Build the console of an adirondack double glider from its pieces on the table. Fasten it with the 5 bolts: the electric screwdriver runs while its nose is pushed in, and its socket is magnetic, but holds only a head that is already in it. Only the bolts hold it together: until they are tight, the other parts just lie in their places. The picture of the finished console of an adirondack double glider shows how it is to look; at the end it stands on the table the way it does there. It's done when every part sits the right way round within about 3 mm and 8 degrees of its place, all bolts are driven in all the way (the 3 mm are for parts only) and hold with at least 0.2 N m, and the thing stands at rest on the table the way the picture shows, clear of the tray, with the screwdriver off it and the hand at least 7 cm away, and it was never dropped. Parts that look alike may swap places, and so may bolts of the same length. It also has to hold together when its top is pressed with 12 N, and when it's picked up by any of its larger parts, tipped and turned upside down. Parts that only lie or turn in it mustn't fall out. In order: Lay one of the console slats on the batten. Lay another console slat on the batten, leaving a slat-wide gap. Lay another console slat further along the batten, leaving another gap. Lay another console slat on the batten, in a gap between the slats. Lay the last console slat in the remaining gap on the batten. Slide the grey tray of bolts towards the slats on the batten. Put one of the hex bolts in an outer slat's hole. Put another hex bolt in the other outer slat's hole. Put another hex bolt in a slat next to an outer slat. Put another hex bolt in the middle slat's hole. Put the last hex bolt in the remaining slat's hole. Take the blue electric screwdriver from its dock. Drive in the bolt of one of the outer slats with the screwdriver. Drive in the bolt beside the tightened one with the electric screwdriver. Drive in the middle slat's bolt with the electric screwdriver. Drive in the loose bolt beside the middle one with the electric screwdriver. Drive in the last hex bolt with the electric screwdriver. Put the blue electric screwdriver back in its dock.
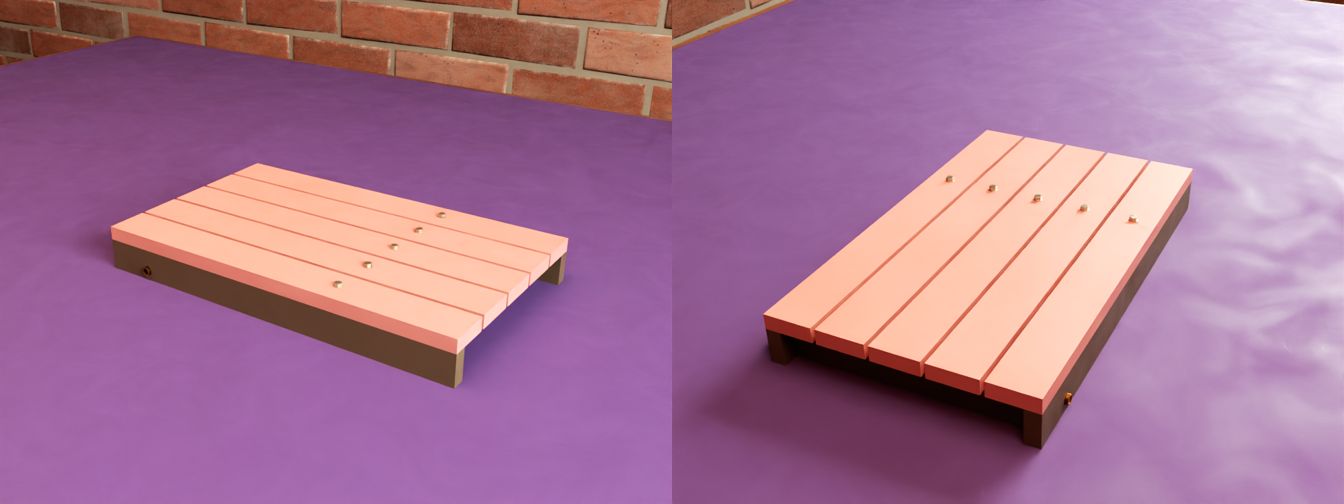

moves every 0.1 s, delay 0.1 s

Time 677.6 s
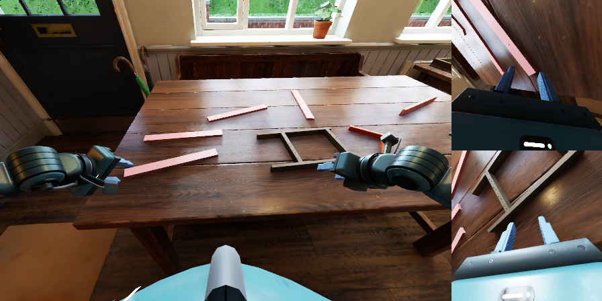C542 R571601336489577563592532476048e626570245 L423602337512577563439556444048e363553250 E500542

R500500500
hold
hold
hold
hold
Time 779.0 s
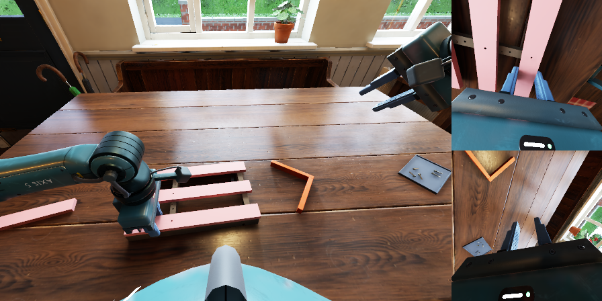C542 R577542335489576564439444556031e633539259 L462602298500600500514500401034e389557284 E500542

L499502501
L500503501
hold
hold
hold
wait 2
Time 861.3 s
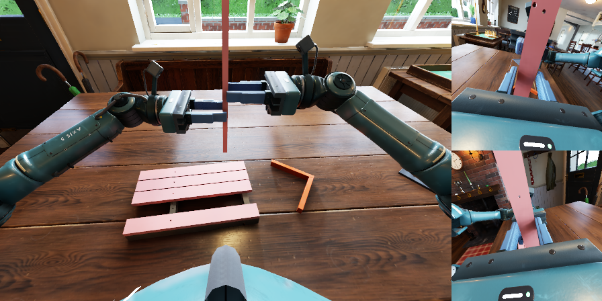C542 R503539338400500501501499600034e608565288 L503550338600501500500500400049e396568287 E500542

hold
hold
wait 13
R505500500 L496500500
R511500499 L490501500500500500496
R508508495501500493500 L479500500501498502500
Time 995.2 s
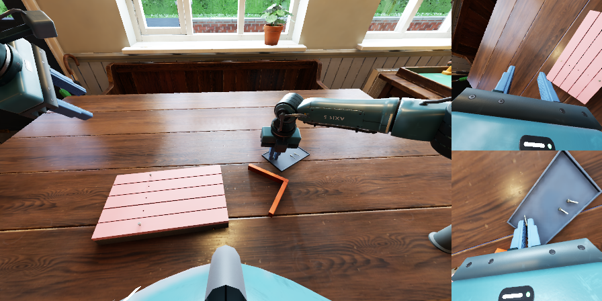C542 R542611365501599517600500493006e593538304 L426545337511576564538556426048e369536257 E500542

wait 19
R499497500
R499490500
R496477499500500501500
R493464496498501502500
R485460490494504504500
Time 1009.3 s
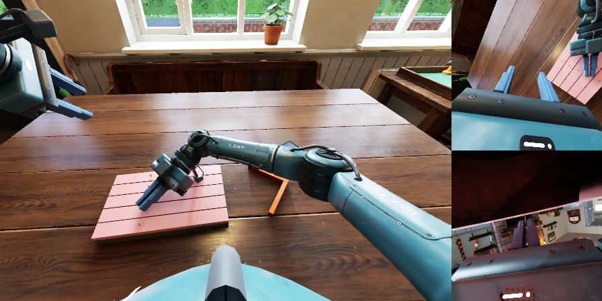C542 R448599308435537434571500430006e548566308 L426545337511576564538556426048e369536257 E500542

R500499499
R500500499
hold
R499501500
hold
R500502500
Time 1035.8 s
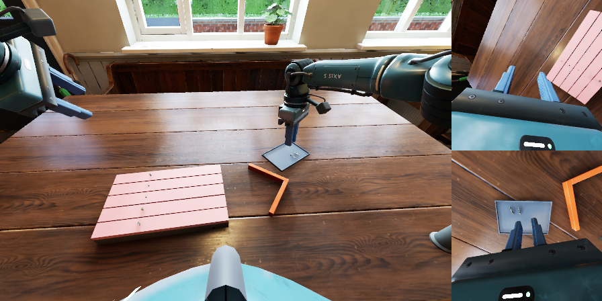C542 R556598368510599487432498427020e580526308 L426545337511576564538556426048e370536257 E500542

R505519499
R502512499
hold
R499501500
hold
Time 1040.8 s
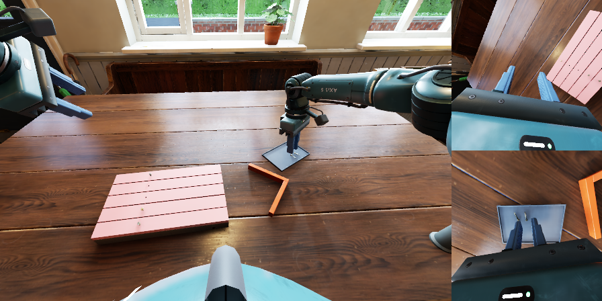C542 R558605368511599487431499428020e580529309 L426545337511576564538556426048e370536257 E500542

hold
hold
hold
hold
hold
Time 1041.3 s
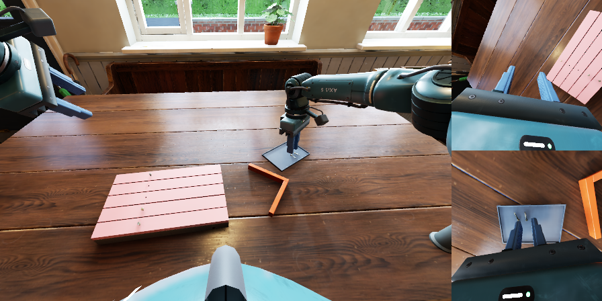C542 R558605368511599487431499428020e580529309 L426545337511576564538556426048e370536257 E500542

hold
hold
hold
hold
hold
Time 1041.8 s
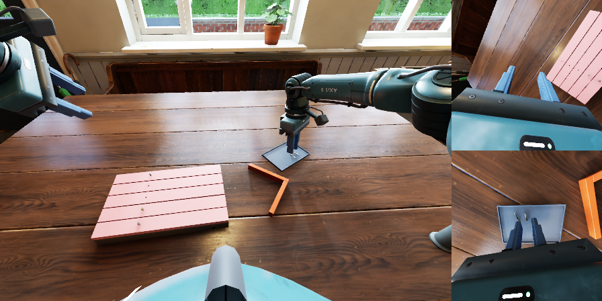C542 R558605368511599487431499428020e580529309 L426545337511576564538556426048e370536257 E500542

hold
hold
hold
hold
hold
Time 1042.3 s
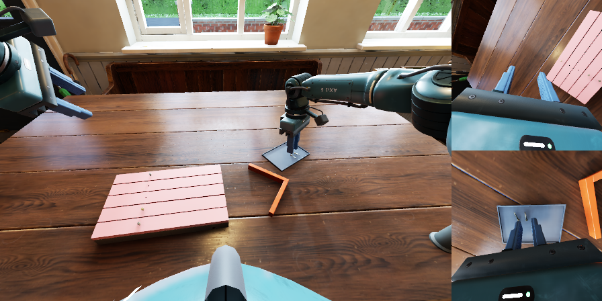C542 R558605368511599487431499428020e580529309 L426545337511576564538556426048e370536257 E500542

hold
hold
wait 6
R500501500501500499489
R500506500
R501510500500500500500
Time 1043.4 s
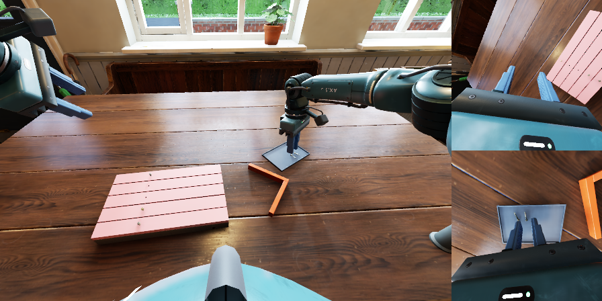C542 R558605368512599488431500428020e581529309 L426545337511576564538556426048e370536257 E500542

R501512500
R501510500
R501508499
R501506499
R501503500
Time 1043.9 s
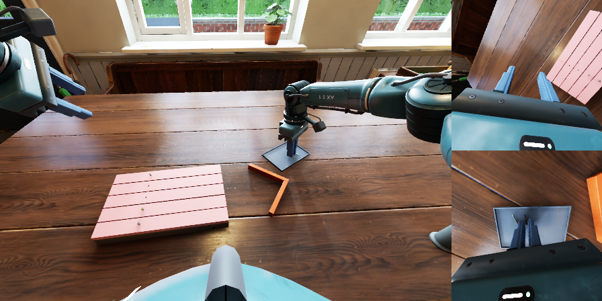C542 R559610367512599488431500428008e580531309 L426545337511576564538556426048e370536257 E500542

R501502500500500500492
hold
R500502500
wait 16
R500500500
R500494500
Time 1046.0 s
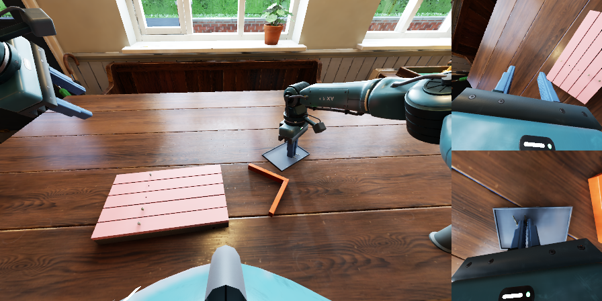C542 R559610368512599488431500428006e580532309 L426545337511576564538556426048e370536258 E500542

R498484499
R495472497499499502500
R488466493498496504500
R476466488497493508500
R466468483495490512500
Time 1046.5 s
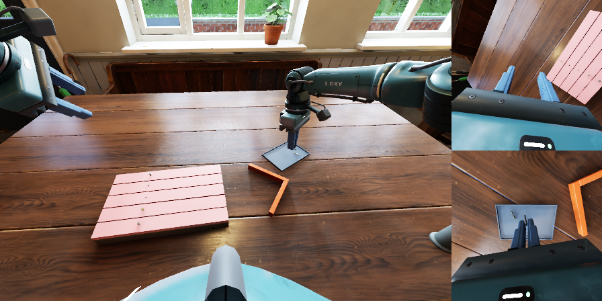C542 R553596364506599486435494424006e583524307 L426545337511576564538556426048e370536257 E500542

R460472479494488514500
R459476478495487515500
R458476479495487516500
R457478478495487516500
R454483477496486517500
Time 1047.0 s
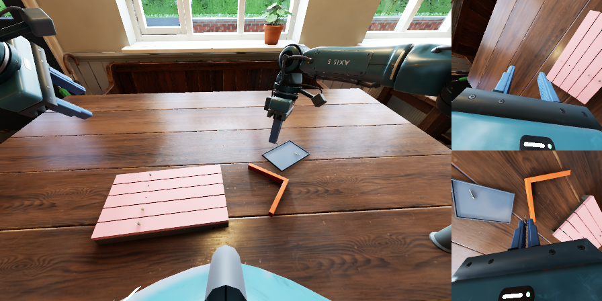C542 R531582353484596476460471413006e584521306 L426545337511576564538556426048e370536258 E500542

R452487476497486519500
R453490476498487519500e499506502
R453492475499487519500
R453494475500487520500
R454495477500488520500
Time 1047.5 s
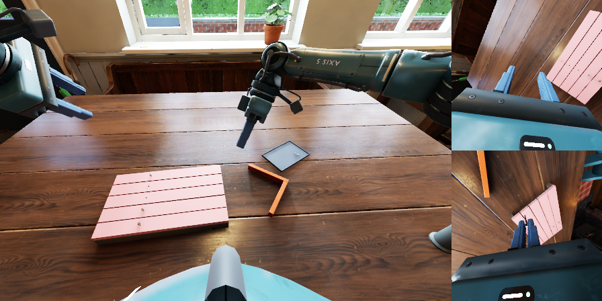C542 R505577339459584466497461408006e583526308 L426545337511576564538556426048e369536257 E500542

R453495477501489520500
R452497475502489521500
R453500474503490521500e492521504
R454503476504491521500 Le500500500
R453508478504491521500
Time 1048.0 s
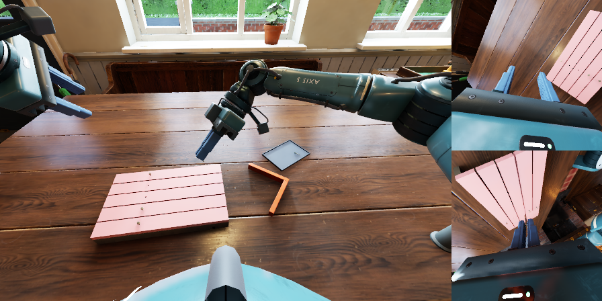C542 R479575326438566458529470409006e578536310 L426544337511577563538556426048e370536258 E500542

R453511479505492521500
R456515481505494520500
R460516482505495519500
R464518482505495518500
R471519485504496515500
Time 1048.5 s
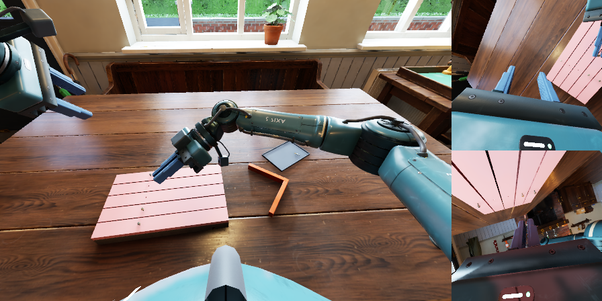C542 R456583315423544454548493412006e568556311 L426545337511577563538556426048e370535257 E500542

R482522490503497509500
R490523494502499505500
R496519497
R499513499500500500500
R500507500
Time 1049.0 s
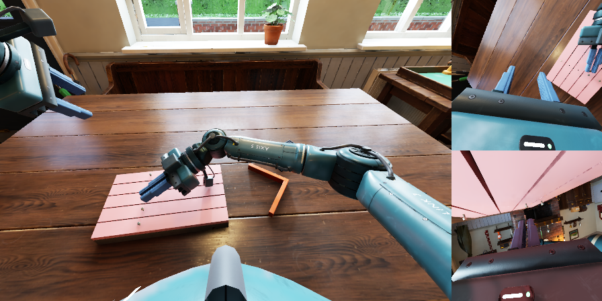C542 R451593311420537453550500414006e563566308 L426545337511576564538556426048e370535257 E500542

hold
hold
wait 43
R499500501
R497501504
R495501508
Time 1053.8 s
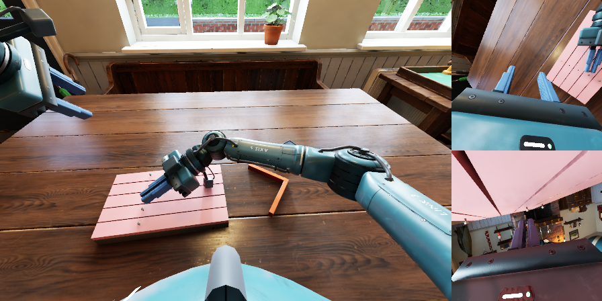C542 R450594312420538453550500414006e562567308 L426545337511576564538556426048e370535257 E500542

R493502512
R492502514
R494503511
R496504506
R498505502
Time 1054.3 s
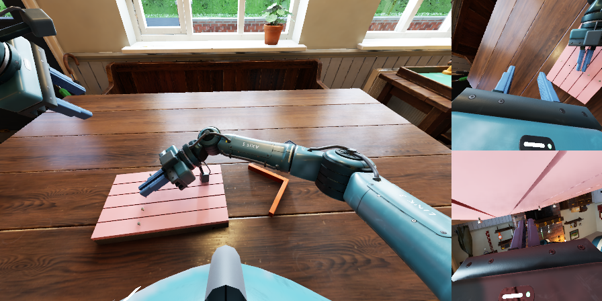C542 R447595318420537453550500414006e556567308 L426545337511576564538556426048e370535257 E500542

R499505501
R500504500
R501504499
hold
R500502500
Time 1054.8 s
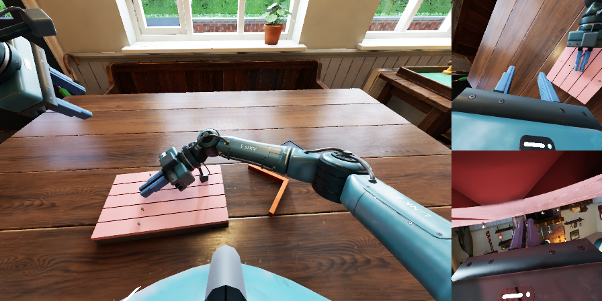C542 R447598318420538453550500414006e556568307 L426545337511576564538556426048e370535257 E500542

R500501500
R501501500
hold
R500501501
hold
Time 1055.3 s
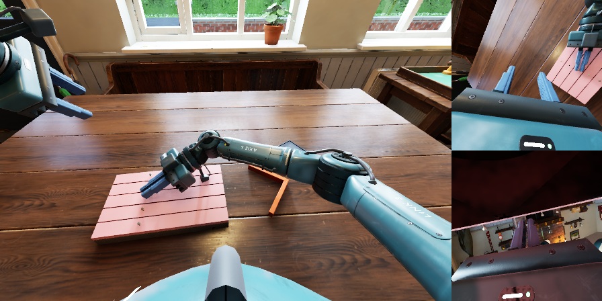C542 R447598318420537453550500414006e556569307 L426545337511576564538556426048e370535257 E500542

hold
R500501500
R500502500
R500502500
hold
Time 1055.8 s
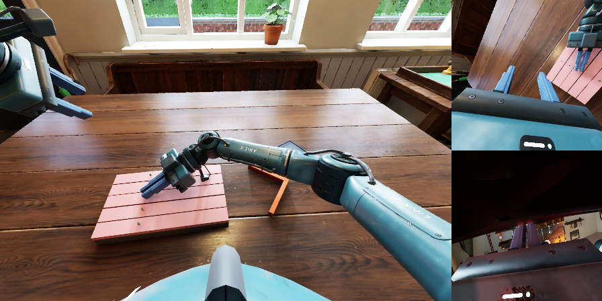C542 R447599318420537453550500414006e556569307 L426545337511576564538556426048e370535257 E500542

hold
hold
R500500500500500500515
R500500500500500500507
hold
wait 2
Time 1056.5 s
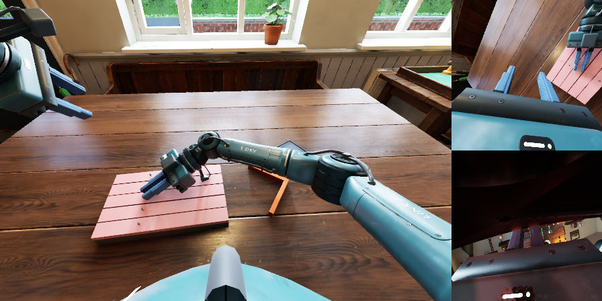C542 R447599318420538453550500414013e556569307 L426545337511576564538556426048e370535257 E500542

hold
hold
hold
hold
hold
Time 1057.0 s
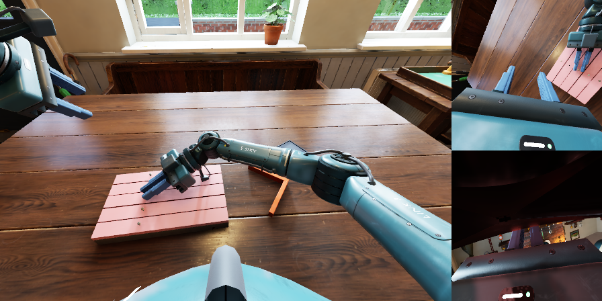C542 R447599318420538453550500414013e556569307 L426545337511576564538556426048e370535257 E500542

hold
hold
hold
hold
hold
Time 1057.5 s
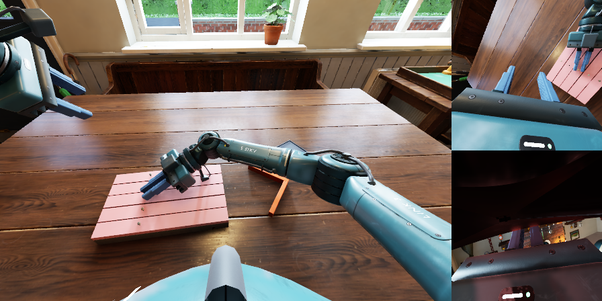C542 R447599318420538453550500414013e556569307 L426545337511576564538556426048e370535257 E500542

hold
hold
hold
hold
hold
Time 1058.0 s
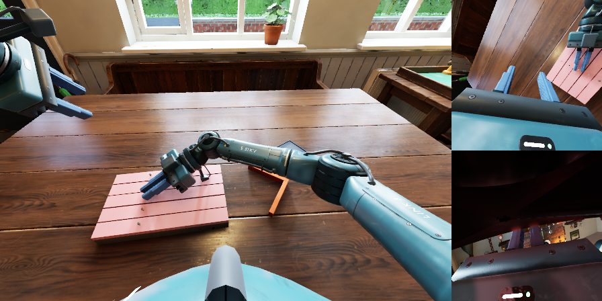C542 R447599318420538453550500414013e556569307 L426545337511576564538556426048e370535257 E500542

hold
hold
hold
hold
hold
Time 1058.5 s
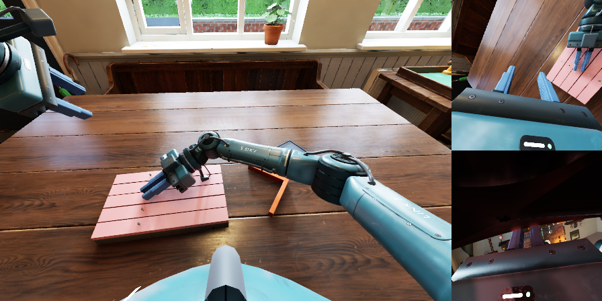C542 R447599318420538453550500414013e556569307 L426545337511576564538556426048e370535257 E500542

hold
hold
hold
hold
hold
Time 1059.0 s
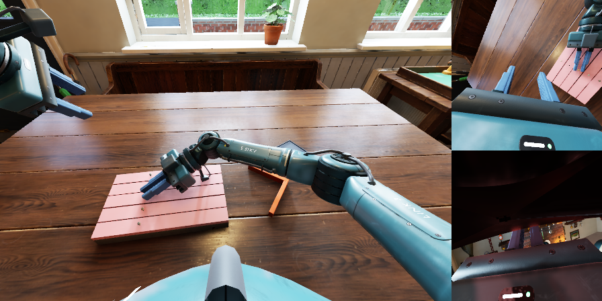C542 R447599318420538453550500414013e556569307 L426545337511576564538556426048e370535257 E500542

hold
hold
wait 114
R500499500
R500494501
R502488502500500500507
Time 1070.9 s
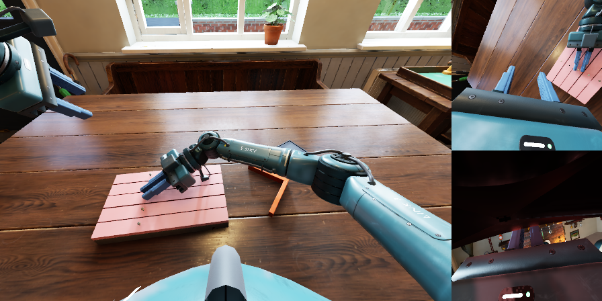C542 R447599318420538453550500414013e556568307 L426545337511576564538556426048e370535257 E500542

R507479504500500498500
R514472507499501496500
R527479512498503490500
R540492517498505484500e526467507
R547500521498505481500
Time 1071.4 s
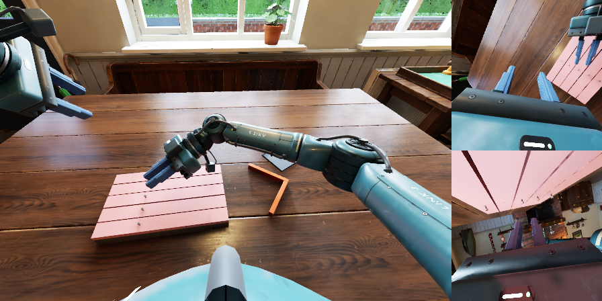C542 R456588322423546455547493412020e565556311 L426545337511576564538556426048e370535257 E500542

R548503521497505480500
R549506522497506479500
R549507521498507479500
R550506523499508479500
R549504525499508480500
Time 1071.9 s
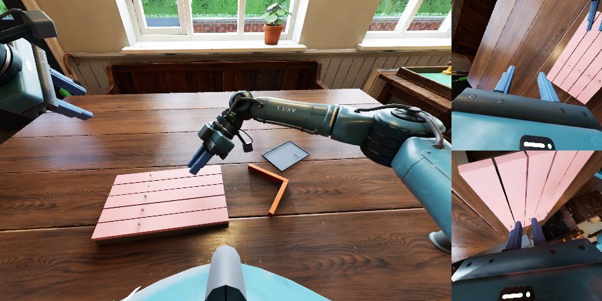C542 R482591334440570461529474408020e576543311 L426545337511576564538556426048e369536257 E500542

R549504525500508481500
R550505524500509481500e507479498
R550505524501509480500
R548504523502510481500
R549504523503510482500
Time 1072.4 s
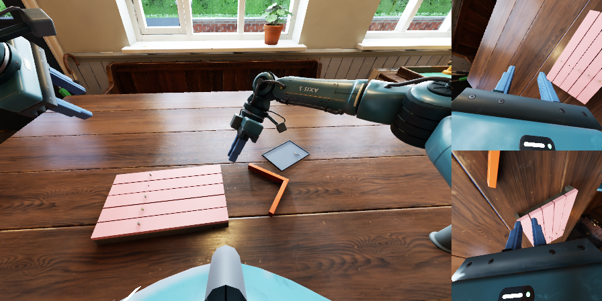C542 R509593348464588470503469405020e580532309 L426545337511576564538556426048e370535257 E500542

R552504524503510481500
R550503522504511482500
R550502521505511482500
R552502522506511482500
R551501524506512483500
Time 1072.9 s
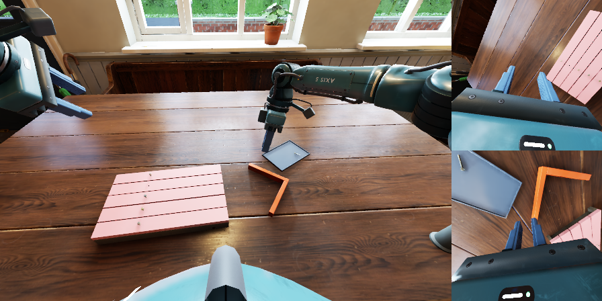C542 R537595360490598481474480406020e582527308 L426545337511576564538556426048e370535257 E500542

R549502523506512484500e499493500
R545504520506510485500 Le500499500
R534512514505507488500
R521520507503504493500
R511520503
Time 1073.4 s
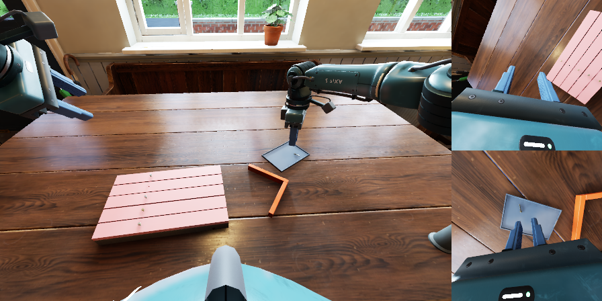C542 R560600370513599491454498411020e582529308 L426546337511577564538556426048e369536257 E500542

R506517500
R502510500500500499500
hold
hold
R500500500
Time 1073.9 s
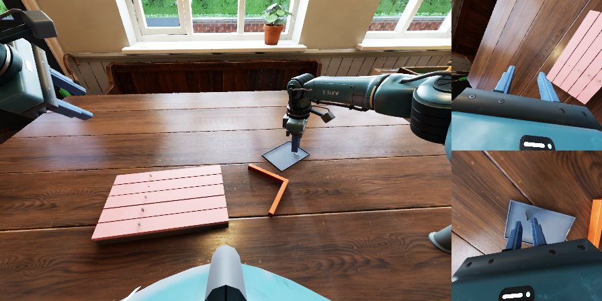C542 R562605371515598491453500412020e582531309 L426545337511576564538556426048e369536257 E500542

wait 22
R500501499500500500493
R501506499
R502510499
R502511500
R501509500
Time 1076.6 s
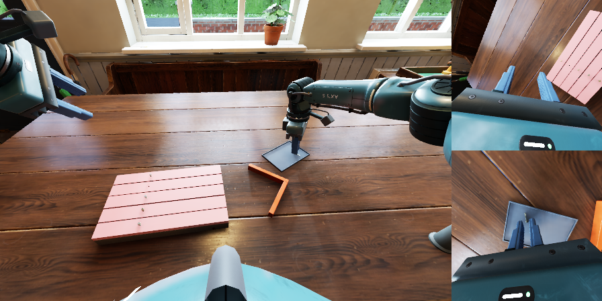C542 R563609370515598491453500412013e582533309 L426545337511576564538556426048e369536257 E500542

R500508500
R501506499
R501503499
hold
R501502500500500500487
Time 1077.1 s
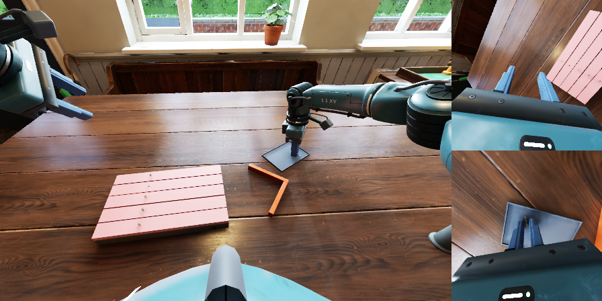C542 R563611370515599492453500412013e582534309 L426545337511576564538556426048e370536257 E500542

hold
hold
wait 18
R500500500
R500494500
R499485500
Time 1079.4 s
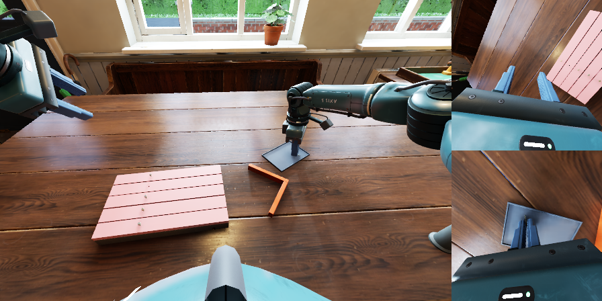C542 R563610370515599492453500412006e583534309 L426545337511577563538556426048e370536257 E500542

R496473499499499502500
R490465497498497504500
R477465491497495508500e501481497
R465468486495492511500
R460471483494491513500
